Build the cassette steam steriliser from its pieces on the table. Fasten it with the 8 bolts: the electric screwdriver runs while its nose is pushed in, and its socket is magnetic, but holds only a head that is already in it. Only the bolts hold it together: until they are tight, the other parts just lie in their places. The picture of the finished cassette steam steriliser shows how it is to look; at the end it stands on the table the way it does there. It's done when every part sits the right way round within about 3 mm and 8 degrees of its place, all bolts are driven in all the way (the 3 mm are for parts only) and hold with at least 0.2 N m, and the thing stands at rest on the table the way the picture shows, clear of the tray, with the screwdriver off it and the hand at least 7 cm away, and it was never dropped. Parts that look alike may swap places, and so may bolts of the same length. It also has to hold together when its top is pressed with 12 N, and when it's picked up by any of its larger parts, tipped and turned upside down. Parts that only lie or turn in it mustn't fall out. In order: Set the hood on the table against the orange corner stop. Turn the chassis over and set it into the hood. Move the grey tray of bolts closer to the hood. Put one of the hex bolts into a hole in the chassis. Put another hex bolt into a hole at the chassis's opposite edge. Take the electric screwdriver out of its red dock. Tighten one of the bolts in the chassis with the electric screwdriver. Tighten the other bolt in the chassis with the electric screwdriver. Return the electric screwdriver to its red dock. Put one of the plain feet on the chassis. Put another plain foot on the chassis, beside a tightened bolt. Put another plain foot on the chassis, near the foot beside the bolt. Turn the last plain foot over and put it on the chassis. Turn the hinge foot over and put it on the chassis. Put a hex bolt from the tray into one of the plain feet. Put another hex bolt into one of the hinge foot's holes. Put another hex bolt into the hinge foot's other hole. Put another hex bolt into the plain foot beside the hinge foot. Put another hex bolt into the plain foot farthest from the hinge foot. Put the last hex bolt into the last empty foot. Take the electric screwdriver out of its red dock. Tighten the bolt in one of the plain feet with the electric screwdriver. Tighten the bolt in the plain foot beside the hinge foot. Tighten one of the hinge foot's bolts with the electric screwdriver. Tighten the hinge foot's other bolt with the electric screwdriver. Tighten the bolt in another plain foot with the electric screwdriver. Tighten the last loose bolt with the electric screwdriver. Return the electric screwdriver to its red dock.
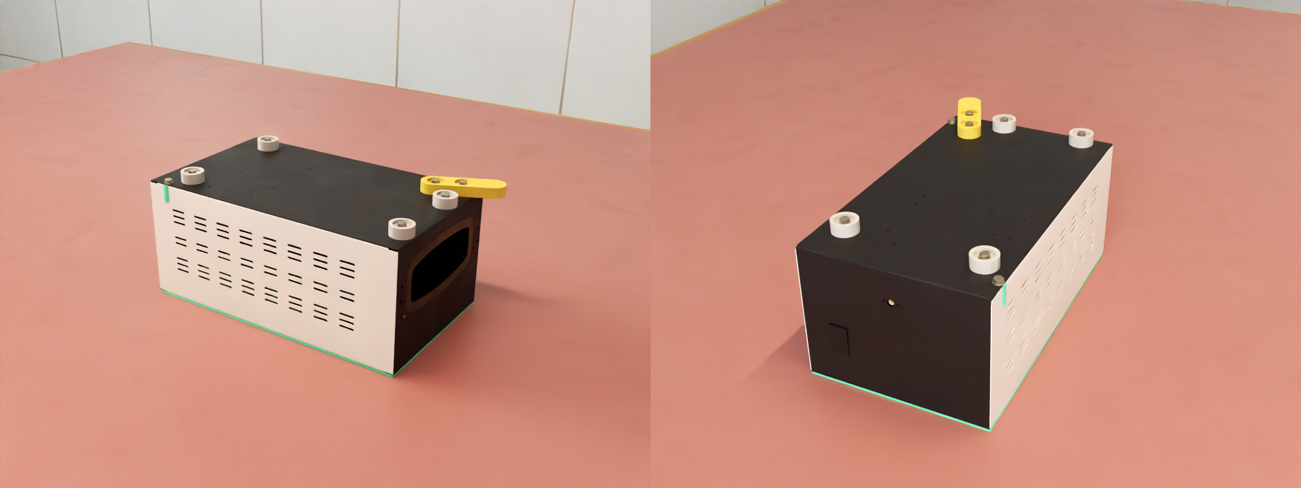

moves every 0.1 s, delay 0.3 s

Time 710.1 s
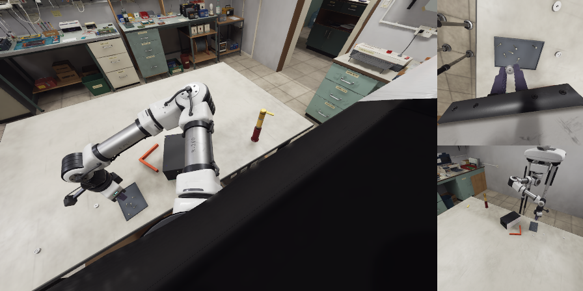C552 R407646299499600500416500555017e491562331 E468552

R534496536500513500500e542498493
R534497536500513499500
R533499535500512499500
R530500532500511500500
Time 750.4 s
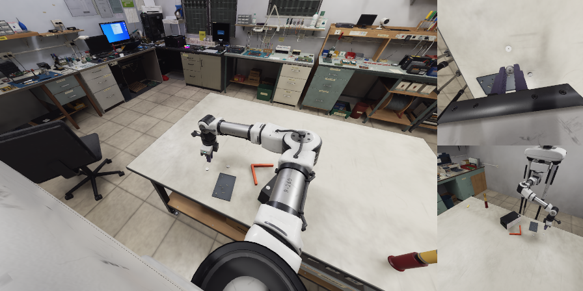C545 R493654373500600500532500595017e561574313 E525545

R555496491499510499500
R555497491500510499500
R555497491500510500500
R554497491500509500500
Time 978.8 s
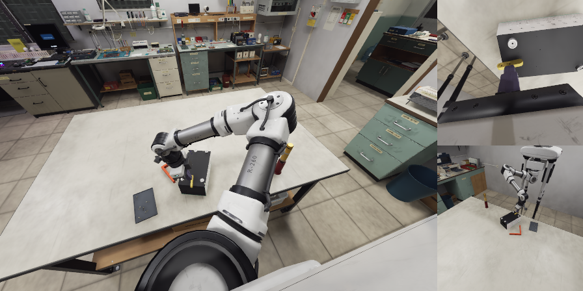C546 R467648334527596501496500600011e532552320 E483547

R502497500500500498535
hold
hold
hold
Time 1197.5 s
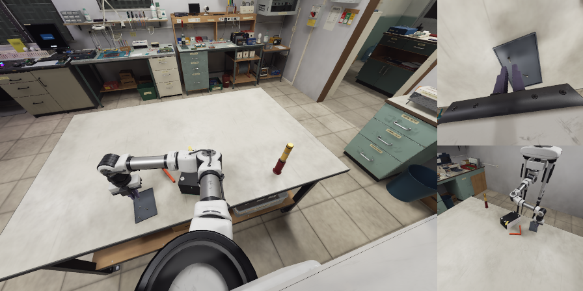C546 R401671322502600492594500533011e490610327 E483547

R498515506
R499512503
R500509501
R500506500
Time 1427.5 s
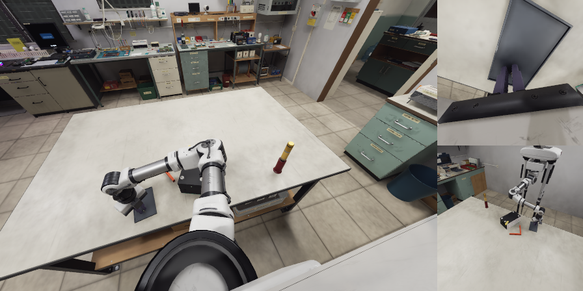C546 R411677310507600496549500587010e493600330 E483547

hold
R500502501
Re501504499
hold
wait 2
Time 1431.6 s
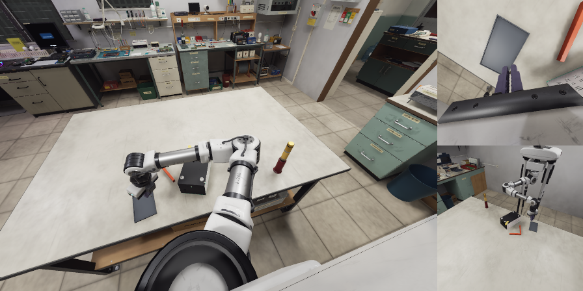C546 R424654322475597503538507592006e532593323 E483547

R533486530505494518500
R534489531505494518500
R534491531504494518500
R534492531504494518500
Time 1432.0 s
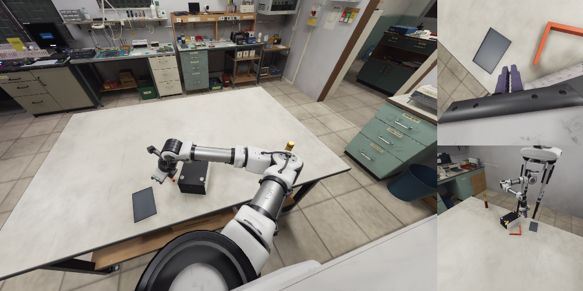C546 R437646335449586505527510596006e556598305 E483547

R535494532505494518500e508536465
R535497532505494518500
R535498531504494518500
R535500531504494518500
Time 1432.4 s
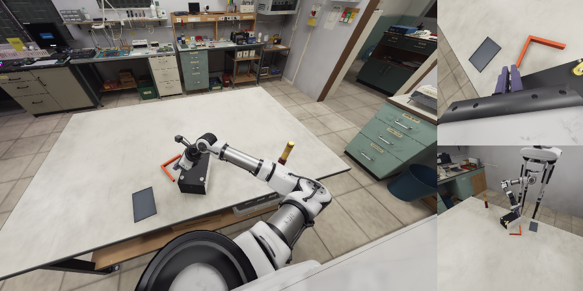C546 R452642349428569505516509598006e565611288 E483547

R535502531505494518500
R533504529505494517500
R530506526504495515500
R524506520503496512500
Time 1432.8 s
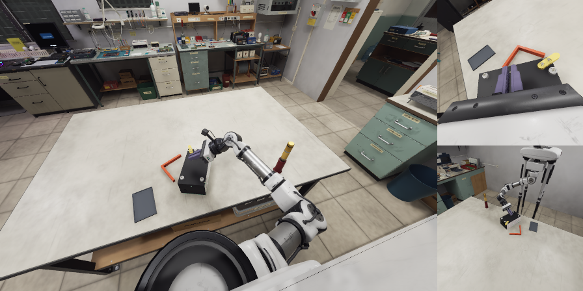C546 R468642363412547501505506600006e561625282 E483547

R516505513502497508500
R509503508502499505500
R503501503501500502500
hold
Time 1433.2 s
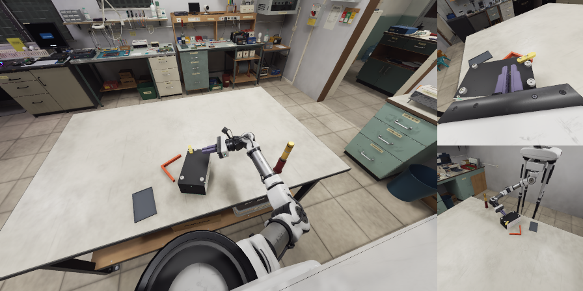C546 R480644372404527497497501600006e555629286 E483547

R499500500
hold
hold
hold
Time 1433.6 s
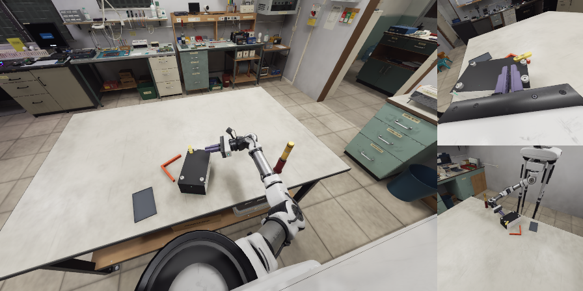C546 R481644374403525497496500600006e554630287 E483547

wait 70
R500501502
R500501506
R500502511
R500503515
R500504513
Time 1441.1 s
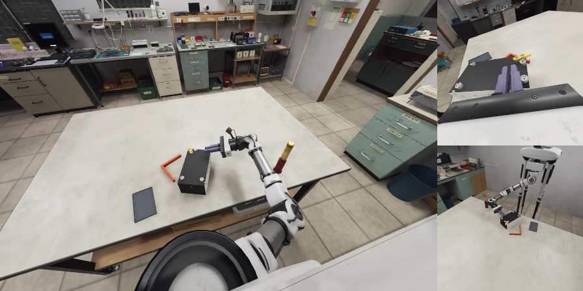C546 R481645375403525496496500600006e553629288 E483547

R500505509
R500504505
R500503502
R500502500500500499500
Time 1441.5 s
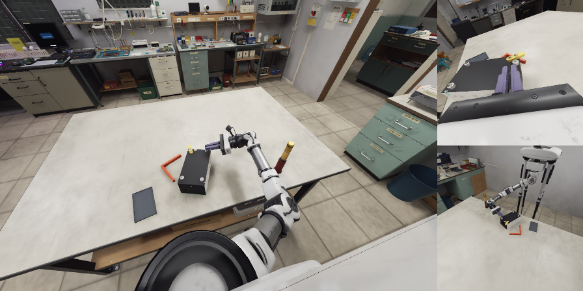C546 R481646380403525496496500600006e551628293 E483547

hold
hold
hold
hold
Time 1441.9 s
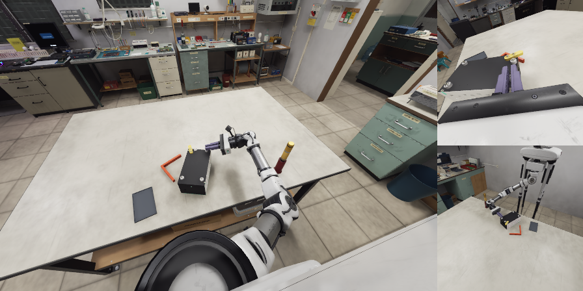C546 R481647381403525496496500600006e550627293 E483547

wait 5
R500501500
hold
R500502500
R500502500
R500502500
R500502500
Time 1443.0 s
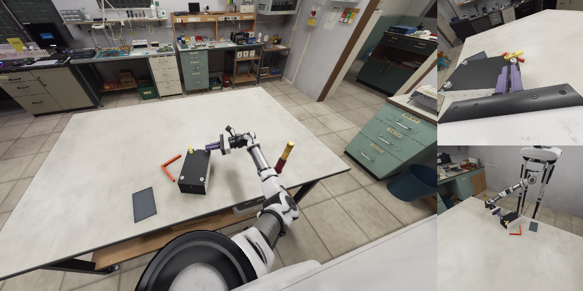C546 R481648381403525496496500600006e550628293 E483547

R500502500
hold
R500501500
R500502500
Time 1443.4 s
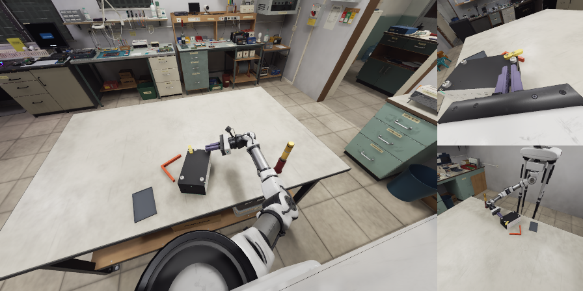C546 R481648381403525496496500600006e550628293 E483547

hold
hold
R500501500
hold
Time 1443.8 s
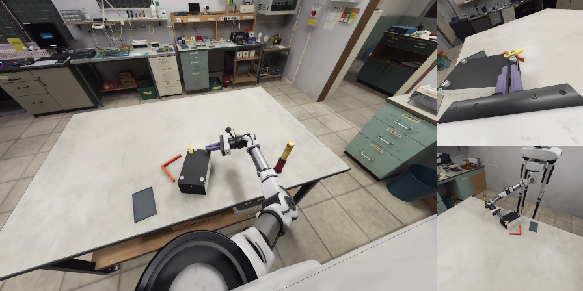C546 R481649381403525496496500600006e550628293 E483547

R500502500
hold
hold
hold
hold
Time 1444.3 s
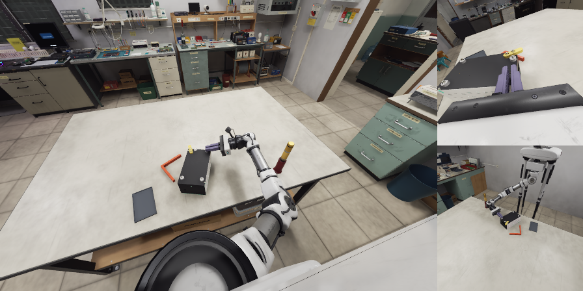C546 R481649381403525496496500600006e550628293 E483547

hold
Re490512498
hold
R500501500
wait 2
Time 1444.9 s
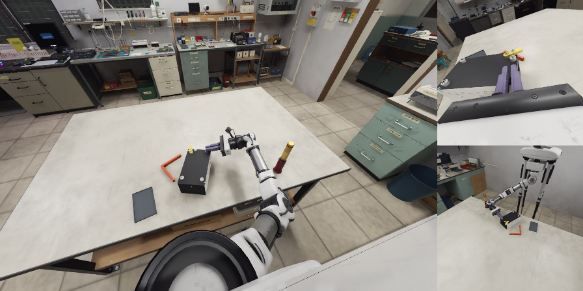C546 R481650381403525497496500600006e547631293 E483547

hold
R500501500
hold
R500502500
R500502499500500500500
hold
R501502500
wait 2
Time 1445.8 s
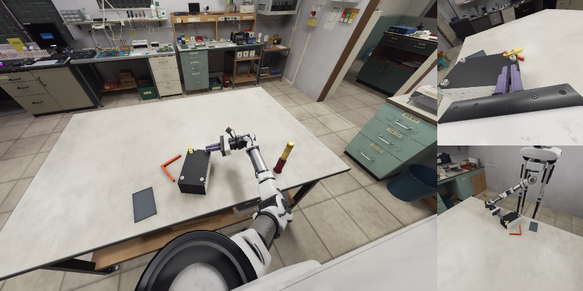C546 R481650381403525497497499600006e547632293 E483547

R500501501
hold
hold
R499502500
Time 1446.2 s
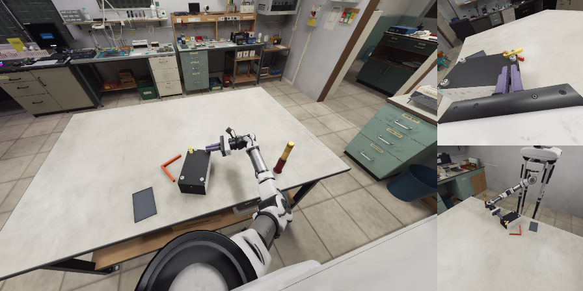C546 R481650381403525496496500600006e547631293 E483547

hold
R500501499
hold
R501502500
hold
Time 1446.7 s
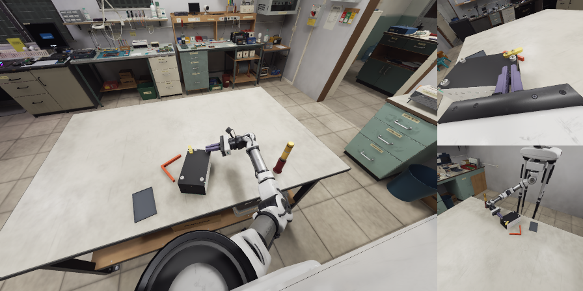C546 R481650381403525497496500600006e547632293 E483547

R500502500
hold
hold
hold
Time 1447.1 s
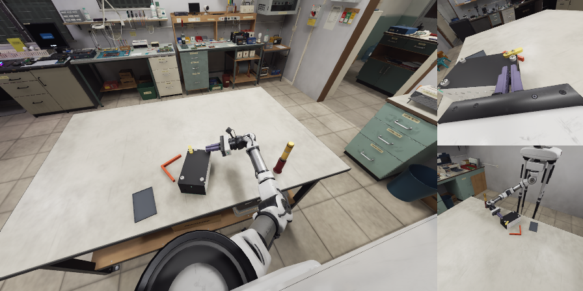C546 R481650381403525497496500600006e547632293 E483547

hold
Re492509499
hold
hold
